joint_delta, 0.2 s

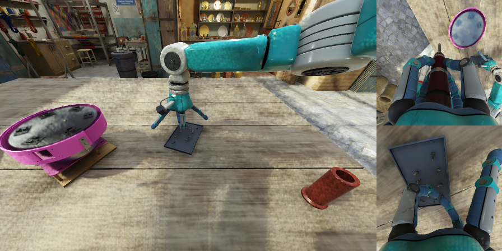R joints 59 25 -62 72 63 -85 59, 503 -126 34, 0 0 -100, 100 -9 0, 6, tips 0 -10 111, 95 0 110, 0 10 111, -96 0 108. L joints 137 78 -115 115 -53 82 52, 371 272 410, 0 0 -100, 100 0 0, 23, tips 0 19 122, 20 0 123, 0 -17 122, -16 0 123. Torso joints 468. Base. Head -20 38. Camera 158 -29 313, 74 -27 -62, -34 -94 0

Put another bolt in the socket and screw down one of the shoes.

R496494499492495505508501t500500500i501500499m500499500r501500501 L501500500500501501500485t502475484i464509473m510523486r527510482 B500500500 E500500
